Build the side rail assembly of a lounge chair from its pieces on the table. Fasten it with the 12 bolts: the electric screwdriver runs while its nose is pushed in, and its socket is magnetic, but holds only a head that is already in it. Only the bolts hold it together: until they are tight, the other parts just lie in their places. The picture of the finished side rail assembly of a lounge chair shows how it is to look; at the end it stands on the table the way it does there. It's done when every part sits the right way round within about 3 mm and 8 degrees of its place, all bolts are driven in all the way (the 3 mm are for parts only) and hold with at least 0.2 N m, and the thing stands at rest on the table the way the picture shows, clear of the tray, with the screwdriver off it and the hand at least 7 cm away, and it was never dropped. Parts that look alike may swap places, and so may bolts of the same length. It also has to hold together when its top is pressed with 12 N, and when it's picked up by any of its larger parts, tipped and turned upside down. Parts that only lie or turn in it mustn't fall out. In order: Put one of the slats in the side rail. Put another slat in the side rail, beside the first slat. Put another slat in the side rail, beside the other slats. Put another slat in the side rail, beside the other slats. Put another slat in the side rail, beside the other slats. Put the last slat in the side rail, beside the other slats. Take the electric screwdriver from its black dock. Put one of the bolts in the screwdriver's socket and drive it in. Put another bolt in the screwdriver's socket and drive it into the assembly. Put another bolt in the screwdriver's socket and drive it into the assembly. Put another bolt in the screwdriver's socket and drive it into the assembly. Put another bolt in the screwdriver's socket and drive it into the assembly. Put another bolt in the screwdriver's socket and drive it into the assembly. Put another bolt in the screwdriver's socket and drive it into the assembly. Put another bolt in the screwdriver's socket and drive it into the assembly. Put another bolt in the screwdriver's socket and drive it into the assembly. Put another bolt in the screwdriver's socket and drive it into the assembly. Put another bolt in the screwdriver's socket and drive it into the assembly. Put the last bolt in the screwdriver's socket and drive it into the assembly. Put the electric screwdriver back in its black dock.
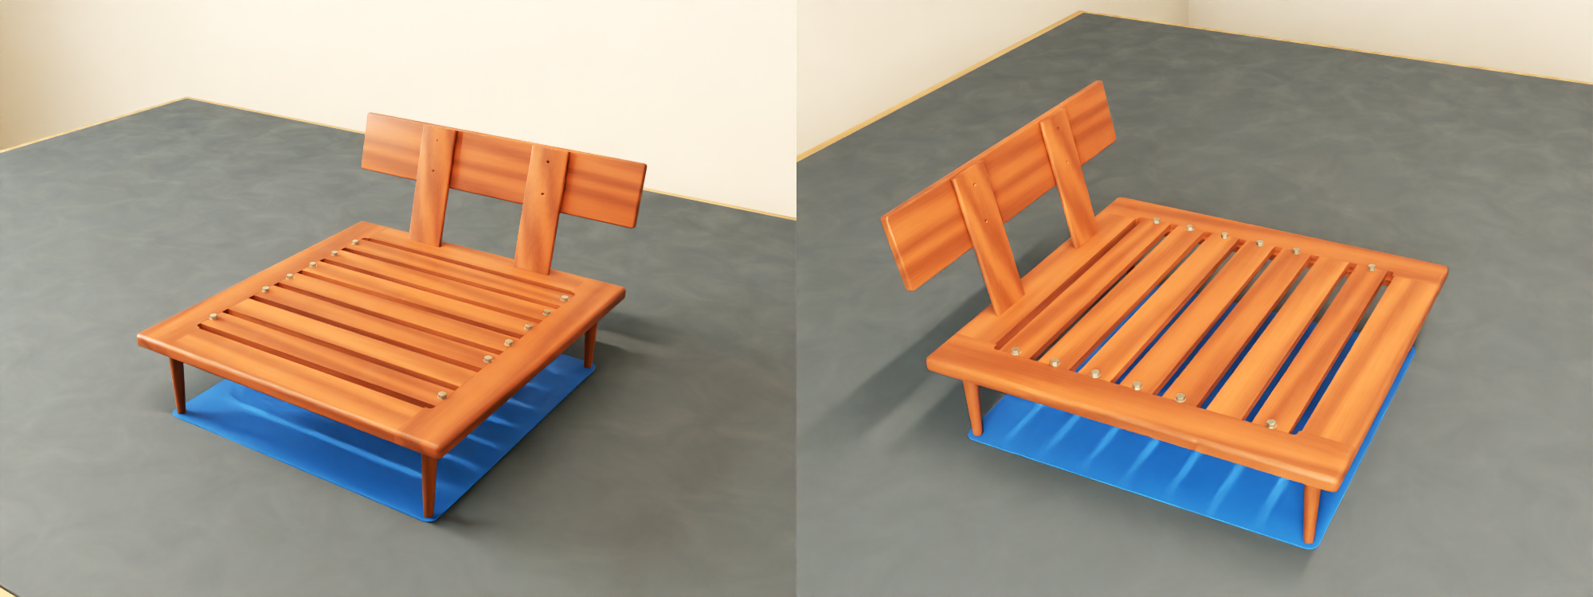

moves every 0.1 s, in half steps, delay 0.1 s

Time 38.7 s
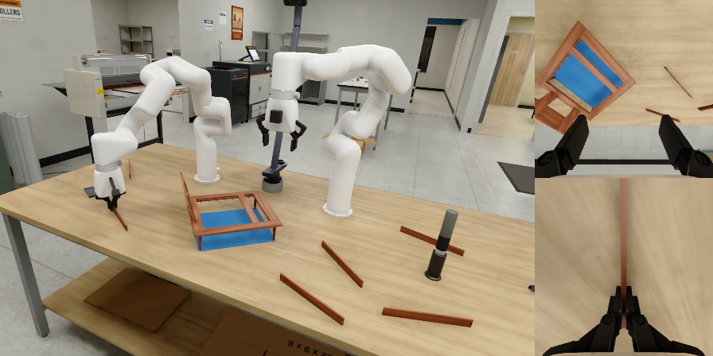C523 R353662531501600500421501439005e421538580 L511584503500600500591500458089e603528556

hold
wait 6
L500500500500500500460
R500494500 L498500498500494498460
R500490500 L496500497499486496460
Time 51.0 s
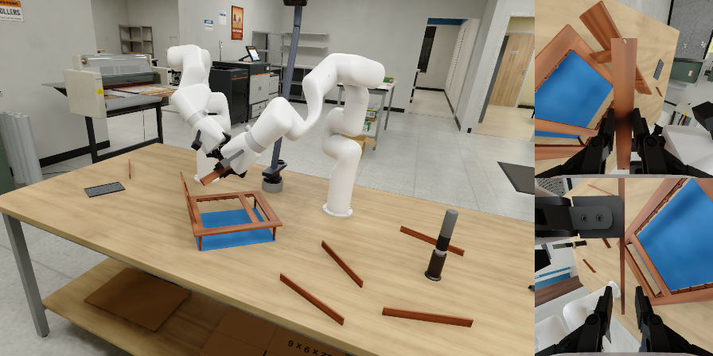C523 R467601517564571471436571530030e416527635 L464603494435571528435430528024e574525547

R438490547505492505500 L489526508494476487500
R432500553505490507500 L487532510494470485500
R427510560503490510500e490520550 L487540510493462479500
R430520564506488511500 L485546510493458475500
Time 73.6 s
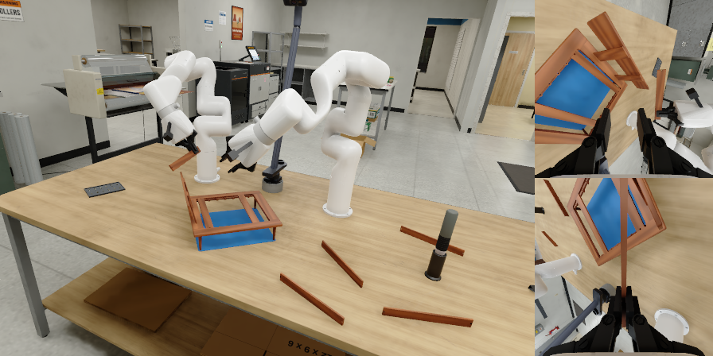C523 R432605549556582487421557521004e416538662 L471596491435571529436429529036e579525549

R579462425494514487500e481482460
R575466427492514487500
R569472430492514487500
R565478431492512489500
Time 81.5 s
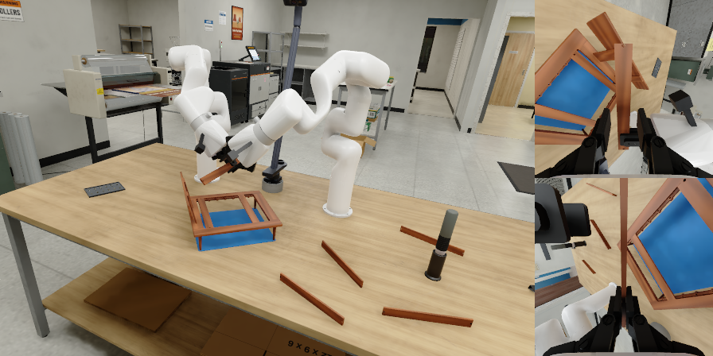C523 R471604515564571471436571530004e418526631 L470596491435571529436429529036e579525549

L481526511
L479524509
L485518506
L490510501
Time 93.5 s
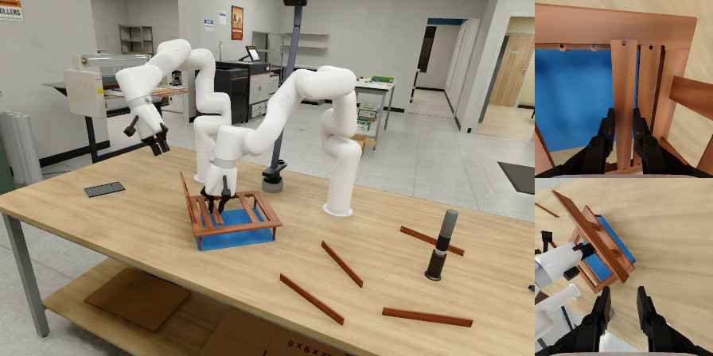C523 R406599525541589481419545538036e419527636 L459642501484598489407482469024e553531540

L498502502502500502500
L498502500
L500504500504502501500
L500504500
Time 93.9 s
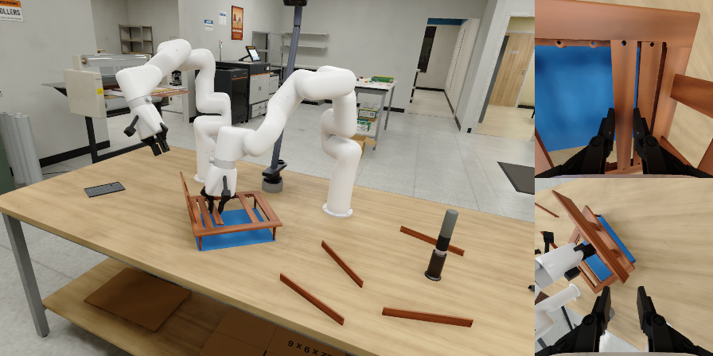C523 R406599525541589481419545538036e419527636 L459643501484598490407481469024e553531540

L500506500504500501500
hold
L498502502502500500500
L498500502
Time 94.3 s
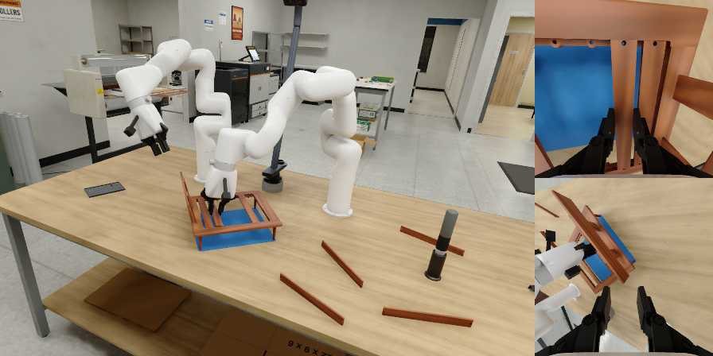C523 R406599525541589481419545538036e419527636 L459644501483598493407481469024e552531539

hold
hold
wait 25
L500500502500500502514
L500500502500500502512
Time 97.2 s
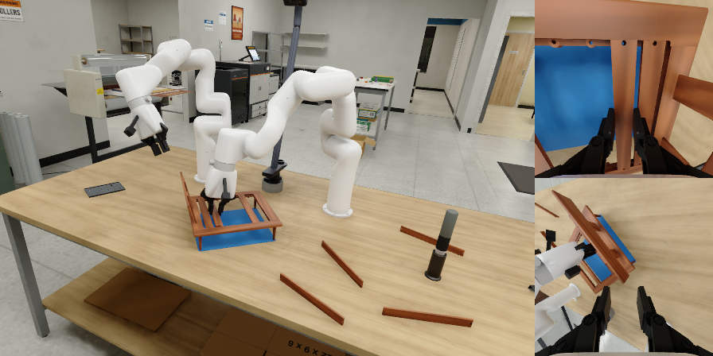C523 R406599525541589481419545538036e419527636 L458644501483598493407482469024e552531539

hold
hold
L500500498
hold
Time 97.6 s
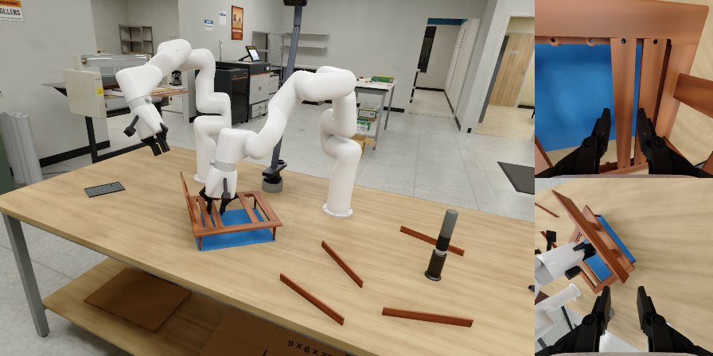C523 R406599525541589481419545538036e419527636 L459644502482598493407481469036e552531539

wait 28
L500498500
L502494500
L502488500500500500494
L504482499
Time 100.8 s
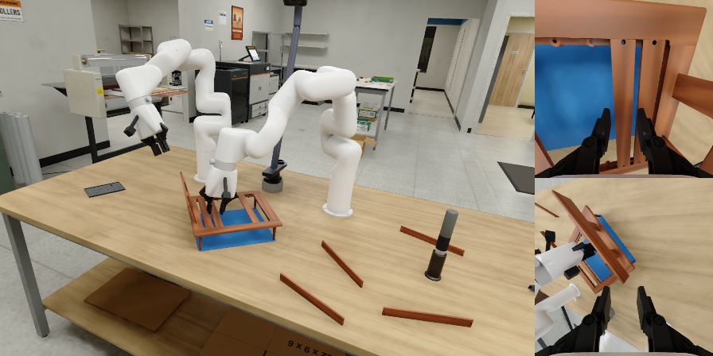C523 R406599525541589481419545538036e419527636 L459643501482598493407481469036e553531539

L510474499
L524470497502500498500
L535472493
L551476491502498498500
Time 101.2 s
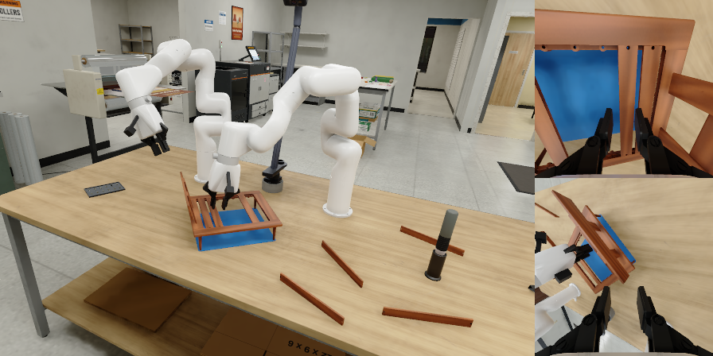C523 R406599525542589481419546538036e419527636 L462637501483598494407482469030e557529541

L567480487501498496500
L580488479501498496500
L590498476501498494500
L595502473503498494500
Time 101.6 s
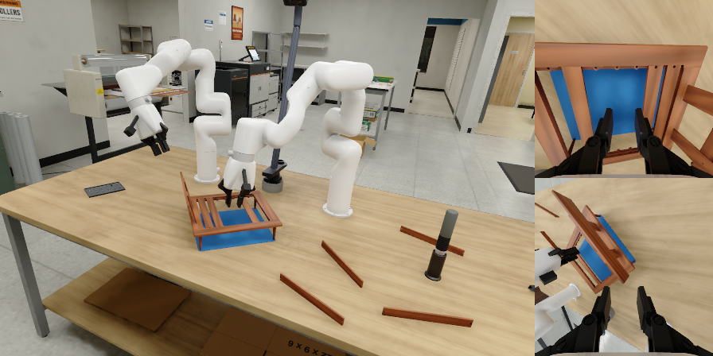C523 R406599525542589481419546538036e419527636 L478634498485599494407484468030e567526546

L594504475503498496500
L602508474503498494500
L598506477501498494500
L602504474501498494500
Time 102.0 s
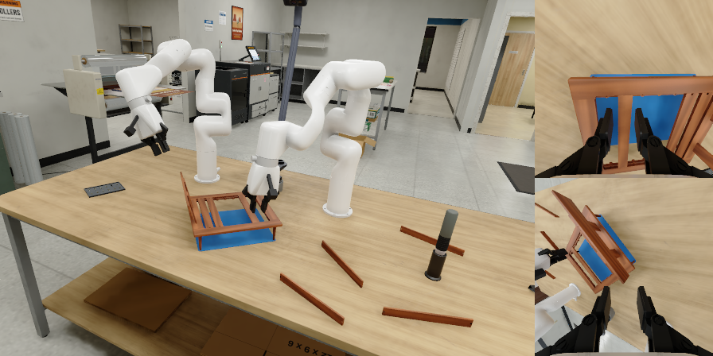C523 R406599525542589481419546538036e419527636 L499635492489599496406488467030e577525551

L605506472503498494500
L603506470503498494500e539502519
L603506472503498494500
L604508476503498494500
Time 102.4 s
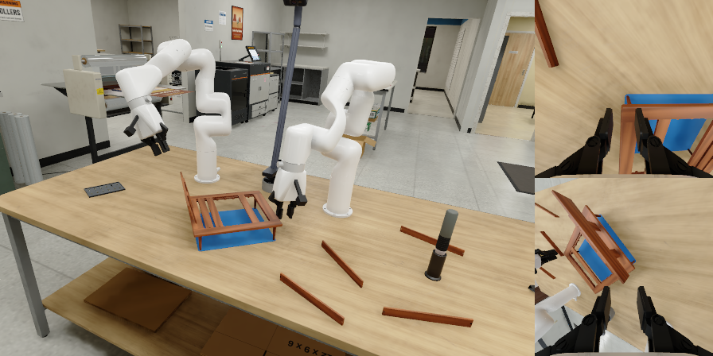C523 R406599525542589481419546538036e419527636 L521636486493600497407493465030e586525557

L604512476501496494500
L596518475501498494500
L587524472501498494500
L577532476501498496500
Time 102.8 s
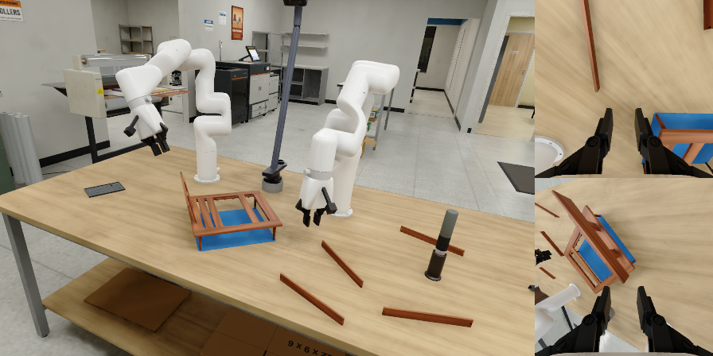C523 R406599525542589481419546538036e419527636 L543639481497600499407497463030e591526561

L566540483501498496500
L547542490
L535538489
L519530491500500498500
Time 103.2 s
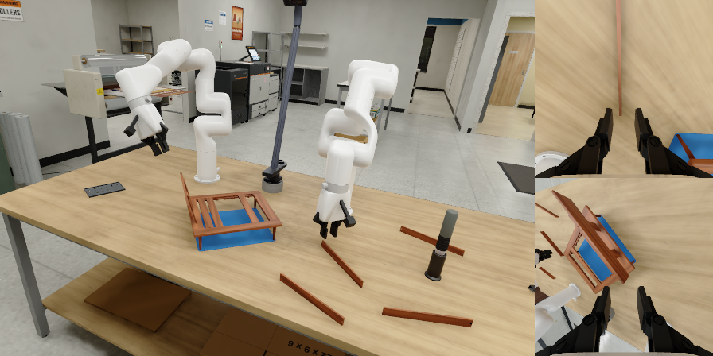C523 R406599525541589481419545538036e419527636 L556648477499600500407499462030e588525557

L510524497
L502516500
L500510500
hold
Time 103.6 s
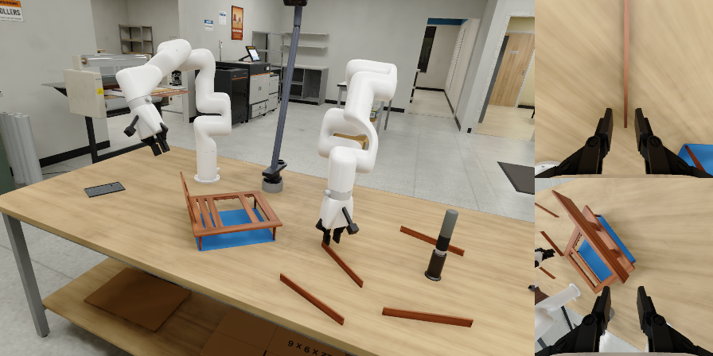C523 R406599525541589481419545538036e419527636 L558652477500600500407500462030e585525552

hold
L500500500
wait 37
L500506500
L498512500
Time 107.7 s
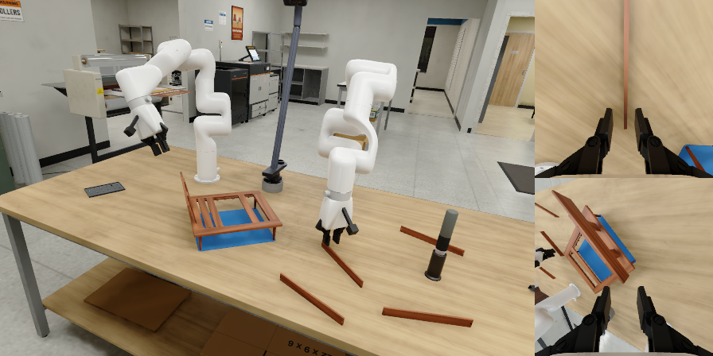C523 R406599525541589481419545538036e419527636 L558653476500600500407500462030e585525552

L498520500
L498526500
L498528502
L496526503
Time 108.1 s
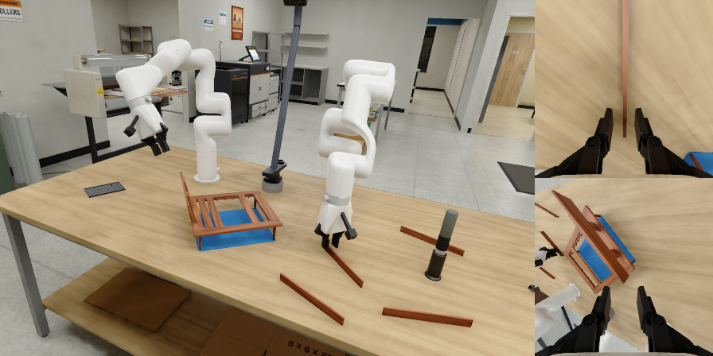C523 R406599525541589481419545538036e419527636 L558658477500600500407500462030e582525548

L498518500
L500512500
L500508500
L500506500
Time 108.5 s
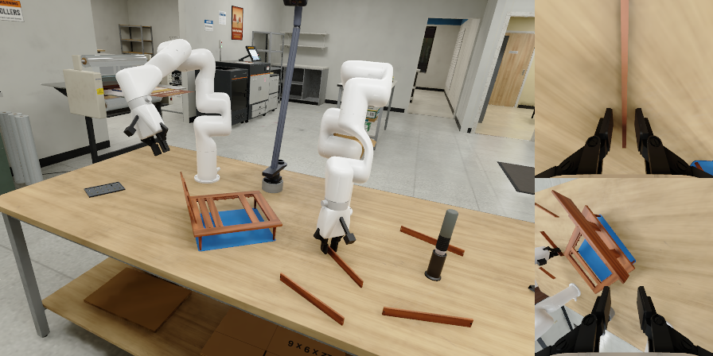C523 R406599525541589481419545538036e419527636 L557661477500600500408500462030e579525544

L500504500
hold
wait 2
L500500500500500500470
hold
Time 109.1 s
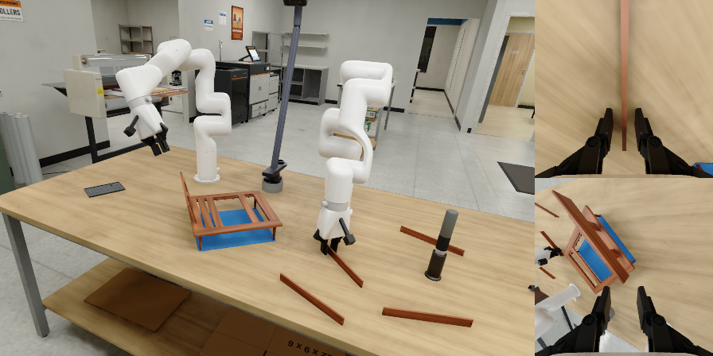C523 R406599525541589481419545538036e419527636 L557662477500600500407500462030e578525543

hold
hold
hold
hold
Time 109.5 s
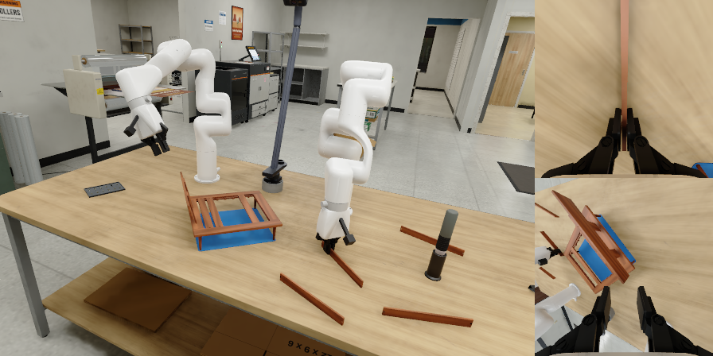C523 R406599525541589481419545538036e419527636 L557662477500600500407500462005e578525543

hold
hold
hold
hold
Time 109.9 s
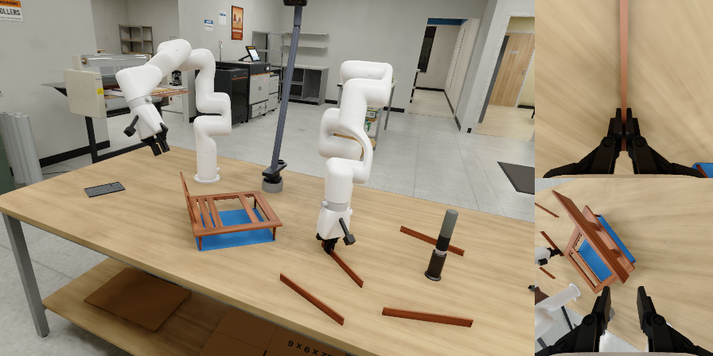C523 R406599525541589481419545538036e419527636 L557662477500600500407500462005e578525543

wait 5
R504498497 L500496500
R511496492500500498500 L498492500
R524494485497500496500e494500497 L498484500
R536492479497500492500 L498476500
R548486469494500489500 L498466502
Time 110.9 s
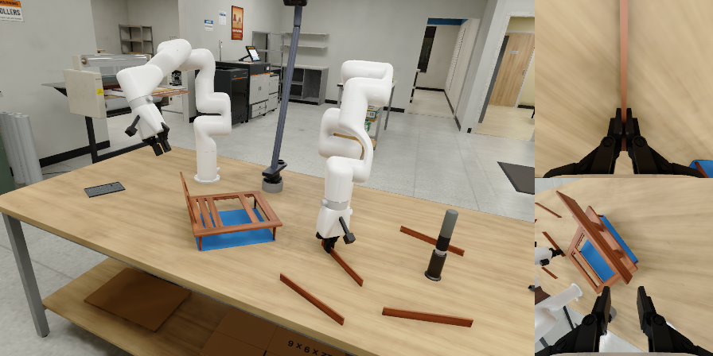C523 R409598524543588481420547537036e418527635 L557660477500600500407500462005e580525545

R561480462492500487500 L495460505500502500500
R577478455492500485500 L485454508499506504500
R590476448492500483500 L473448512497510508500
R594478449491500481500 L460444517497512510500
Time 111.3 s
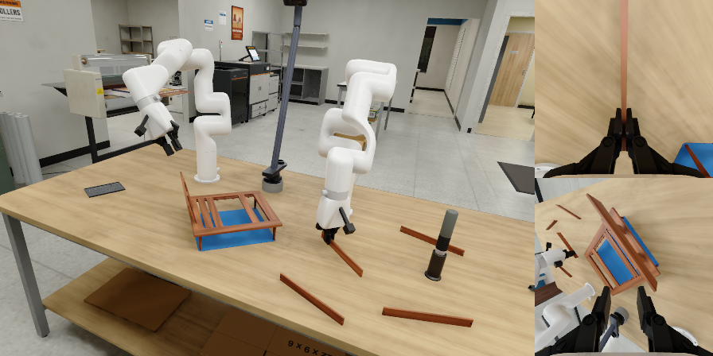C523 R422594516551583477425556535036e419526632 L555652478498600499407498464005e586525554

R584484452492500483500 L451444523498516514500e553512549
R575492458492500485500 L439440526496520519500
R570500464492500487500 L433442529497522521500
R554504469495502491500 L423438530497524523500
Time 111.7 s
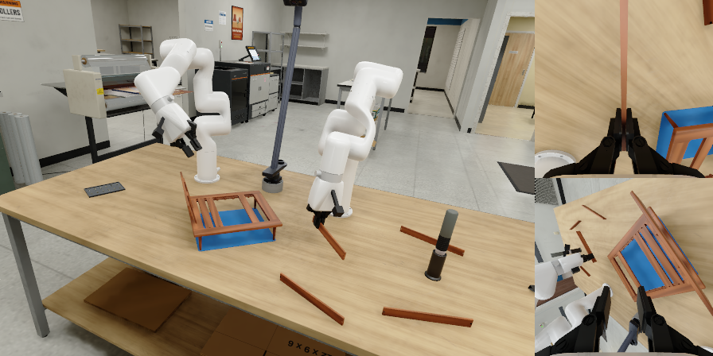C523 R441591505561575473432566531036e421525626 L545639482488599496404487475005e597527565

R545510476497502494500 L420440533499524524500
R534512479497500496500 L414440536499524526500
R522518487498500498500 L413446540499526524500
R515514492 L414446538499526524500
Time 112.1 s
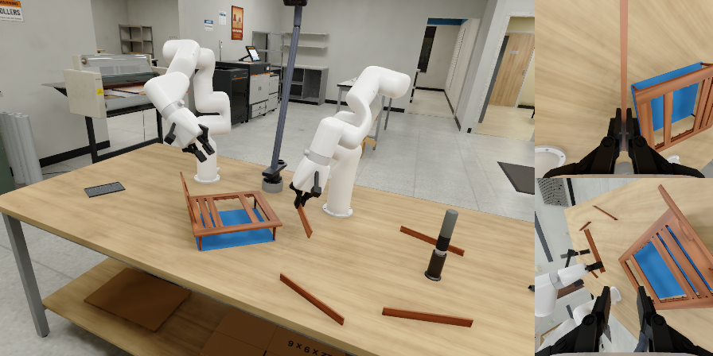C523 R452593500564571472436570530036e423525620 L528626490470595498405470493005e607531569

R510512497 L416444535501526526500e530506468
L420442533503524526500
R502502502 L420440533503524526500
L422442535505526526500
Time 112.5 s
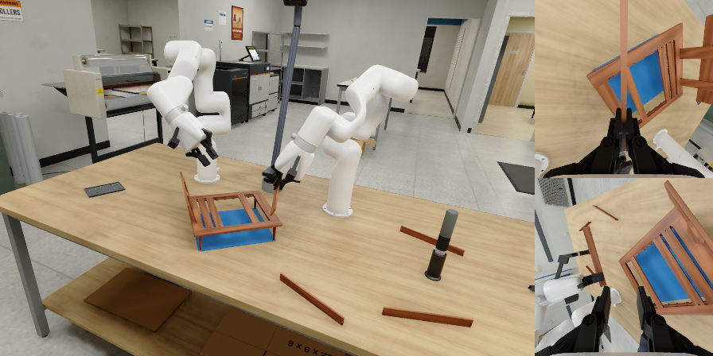C523 R454595499564571471436571530036e424525619 L510614498454589505412454511005e613533564

R500500500 L426446536507524525500
L426448536507522523500
L428458534507520519500
L434472531506518517500
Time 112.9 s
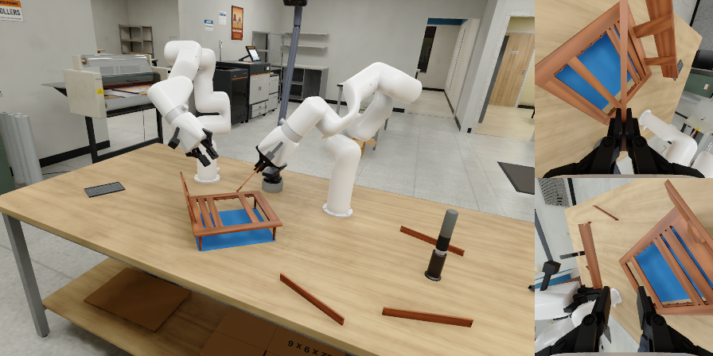C523 R454595499564571471436571530036e424525619 L493602506441579519425439524005e612532555

L439488526504514516500e474490459
L447502523503510510500
L456516520503506506500
L465520513
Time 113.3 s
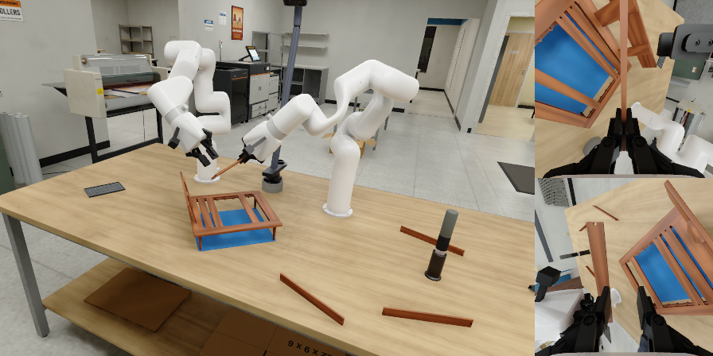C523 R454595499564571471436571530036e424525619 L480598512437572529434431529005e606530547

L475524509500500502500
L483518506
L491516505
L494508503
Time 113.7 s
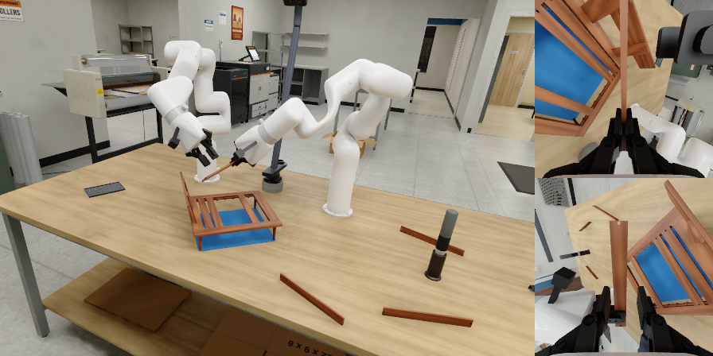C523 R454595499564571471436571530036e424525619 L473603515436571530436429530005e600528544

hold
hold
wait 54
R502502500
R506506497
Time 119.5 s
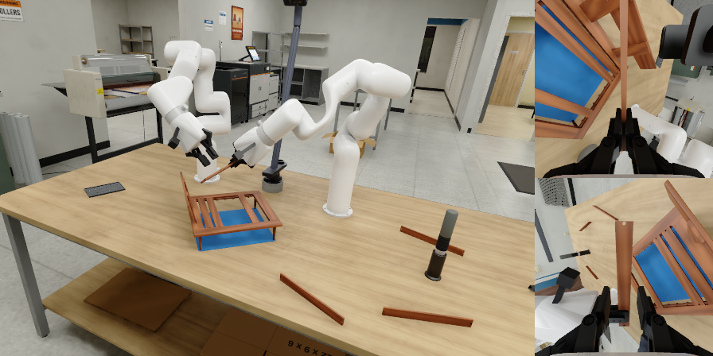C523 R454595499564571471436571530036e424525619 L473604515436571530436429530005e599528544

R512514496
R519520493
R521524491
R519522493
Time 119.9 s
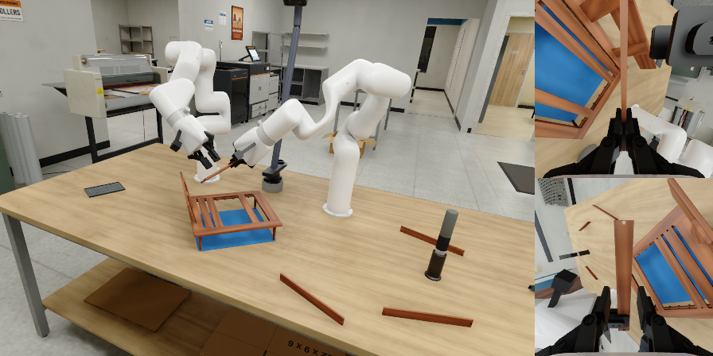C523 R456598498564571471436571530036e425525617 L473604515436571530436429530005e599528544

R513516494
R509510495498502500500
R510508497
R506504497
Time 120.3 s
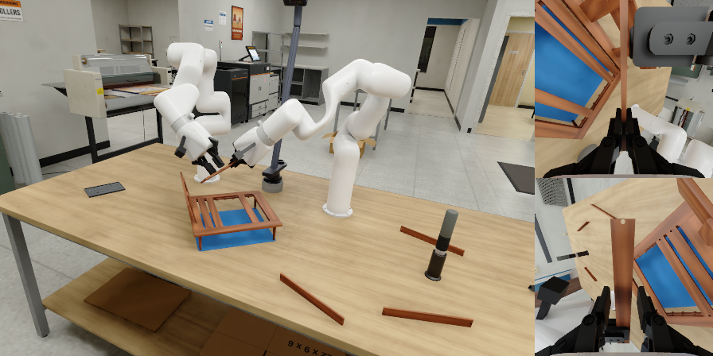C523 R460601496564571470436571530036e427525615 L473604515436571530436429530005e599528544

R504504497
hold
hold
hold
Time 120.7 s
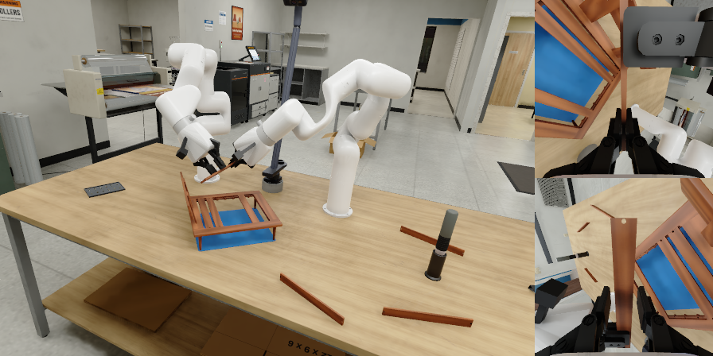C523 R461602496564571470436571530036e427525614 L473604515436571530436429530005e599528544

hold
R498500500500500500483
hold
R500500500
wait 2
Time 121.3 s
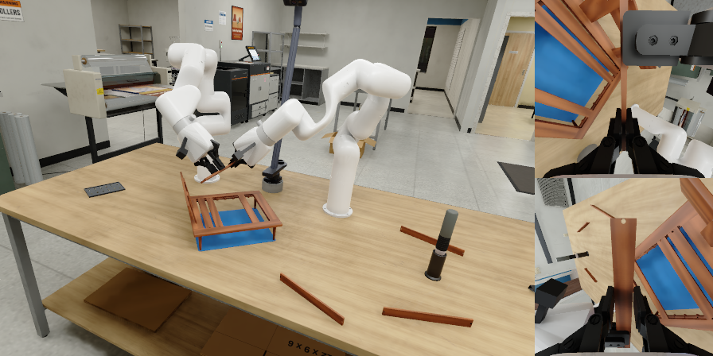C523 R461602496564571470436571530024e427525614 L473604515436571530436429530005e599528544

hold
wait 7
L500500500500500500516
hold
hold
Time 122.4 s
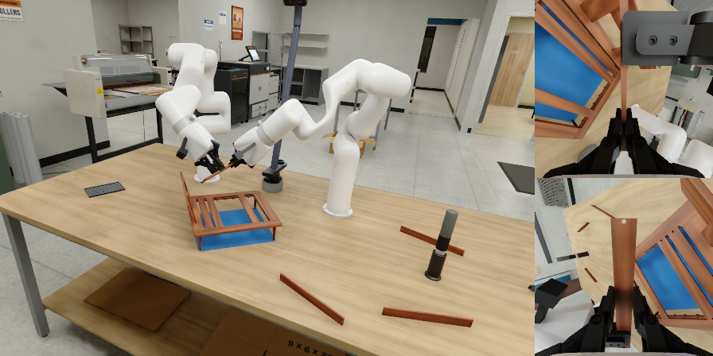C523 R461602496564571470436571530024e427525614 L473604515436571530436429530006e599528544

hold
L500498500
L504496497
L507490495500500500508
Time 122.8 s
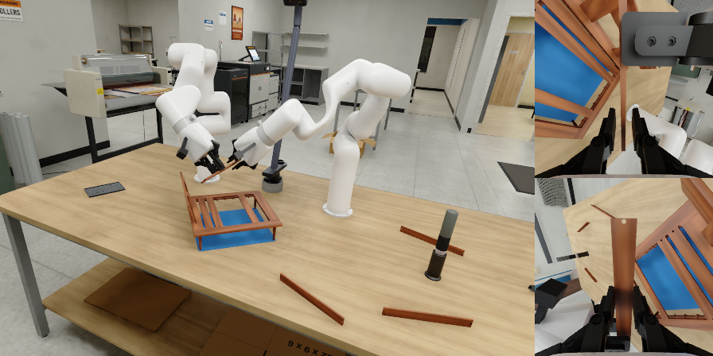C523 R461602496564571470436571530024e427525614 L473604515436571530436429530022e599528544

R500500500500498500500 L515486490
R500502502500496502500 L522482487500498498500
R501508504503494508500 L529482474497494496500
R503514506506490515500 L534488467497490494500
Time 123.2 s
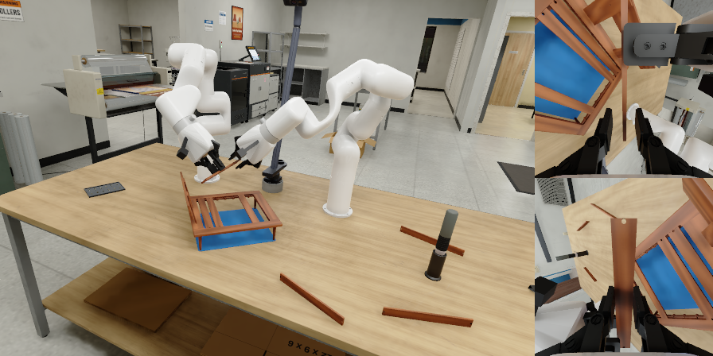C523 R461602496564571471435570529024e427525614 L476601513436571529435430529030e602528545

R507520507509482523500 L539498459497486492500
R509524509508478529500 L541510448496482488500
R512530513509472535500 L540522438496476484500
R512536515508468541500 L539532432495472480500
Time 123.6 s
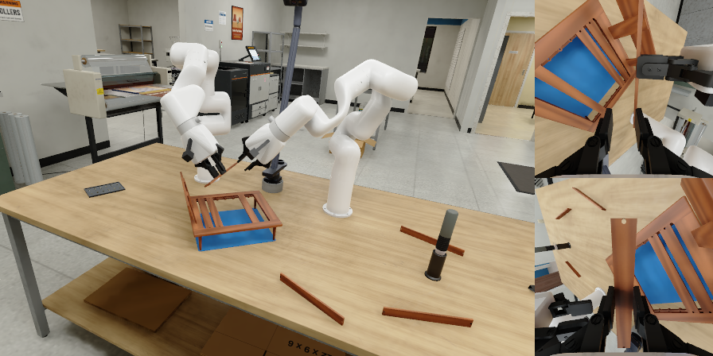C523 R462607498555582482422558524024e430525611 L484600504438575520428434524030e606529550

R512538515506466546500 L535542433495472478500
R516540512502466548500 L535546431497470480500
R516540512498464549500 L537548427497468480500
R512540513496464549500 L537548427497468478500
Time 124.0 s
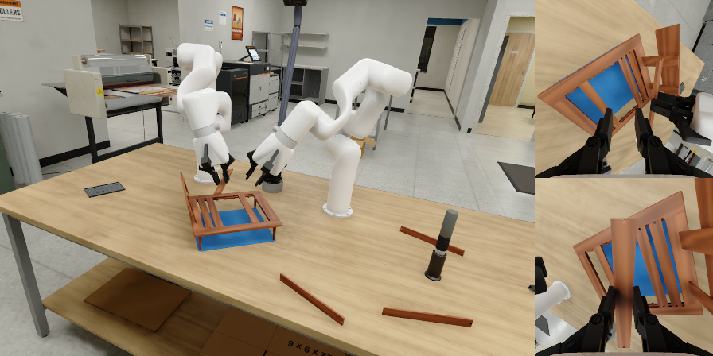C523 R465615501528596496404528503024e435527605 L492609489446584506416446508030e600527553

R507538509494468543500 L535546431499468478500
R507540509493472537500 L535544433501468480500
R505542507492478531500 L535544429503470479500
R503544508493482523500 L537548427503470479500
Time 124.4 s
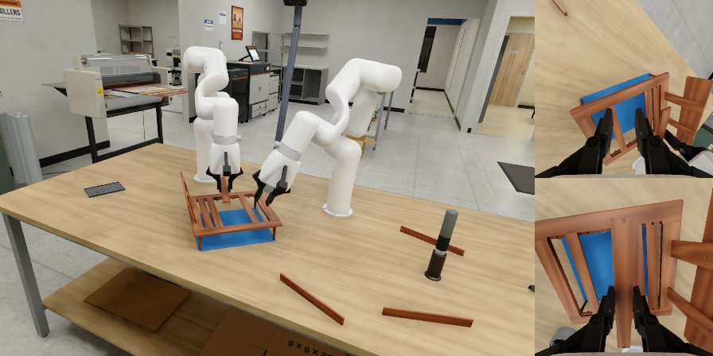C523 R466623503497600495402496479024e439528603 L500619473460592495409460487030e588525551

R498540502494488515500 L539546426503468479500
R496538499495492511500e519506491 L538542424505468479500
R497534496 L539542426508470481500
R497526494 L541544428508470483500
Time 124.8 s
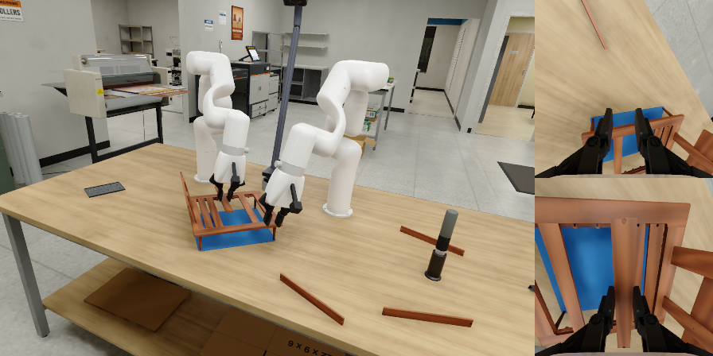C523 R466632503485598490406482469024e443529601 L509629457477597491410475464030e574526543

R496518497 L541546432508470483500
R498510500 L538546436510472483500e429530455
L535546445510474485500
L524542454507478489500
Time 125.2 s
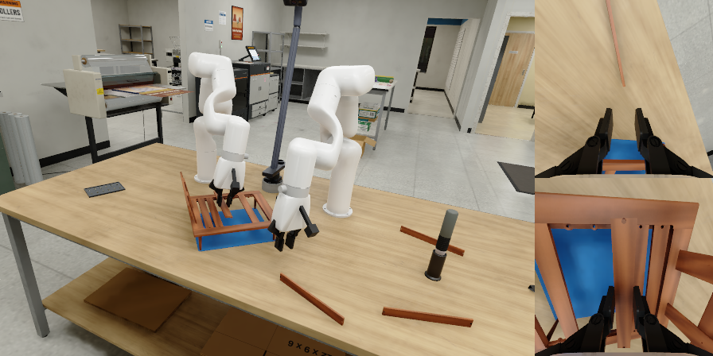C523 R466637503484598489407482469024e444530599 L518639442492600495418490443030e559531532

R500500500 L519542463505484491500
L515540474505488493500
L506532485
L503524492500496498500
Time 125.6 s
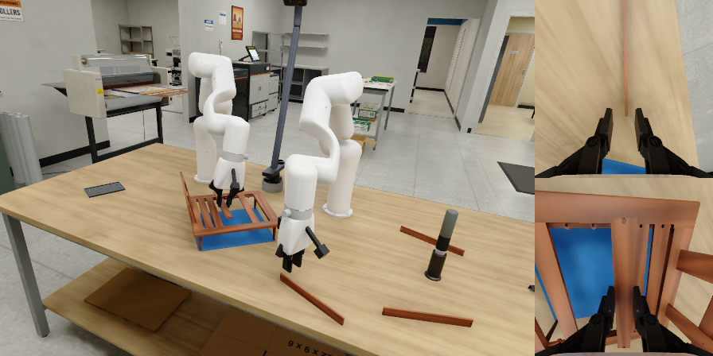C523 R466637503484598489407482469024e444530599 L522648434499600500426499433030e550538524

L502516498
L498508500
hold
hold
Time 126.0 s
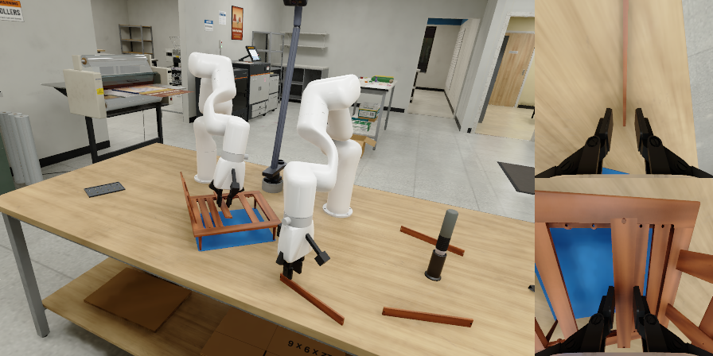C523 R466637503484598489407482469024e444530599 L522652433500600500427500431030e548539522

L500500500
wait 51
L500502500
R502506500 L500508498
R502514500 L500516498
